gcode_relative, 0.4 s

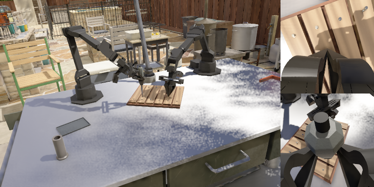R 312 -169 154, 12 70 -71, 99 -17 0, 31. L 351 -19 32, 13 -22 -97, -86 -52 1, 0. Camera 1384 -551 574, -86 29 -41, 35 93 -8

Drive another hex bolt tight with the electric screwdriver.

T1 G91 G1 X22.2 Y29.2 Z16.6 A0.2 B-0.4 C0.2 S26.1
T2 G91 G1 X-0.9 Y1.3 Z0.5 A0.5 B0.3 C0.0 S0.0
